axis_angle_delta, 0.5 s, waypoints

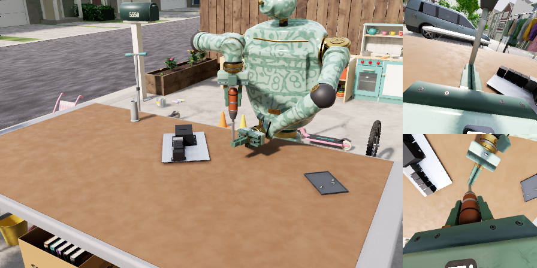R 557 -2 250, 1 1 -100, -42 91 0, 35. L 549 1 83, 97 -25 0, -25 -97 0, 1. Base. Camera 1736 634 662, -77 -51 -37, -54 84 -3

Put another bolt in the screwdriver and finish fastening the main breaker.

right position: 0.0 -0.1 0.0; rotation: 0.00 0.00 1.00 4.3; gripper: 0.0
left position: 0.0 0.0 0.1; rotation: -0.33 -0.93 -0.14 0.3; gripper: 0.0
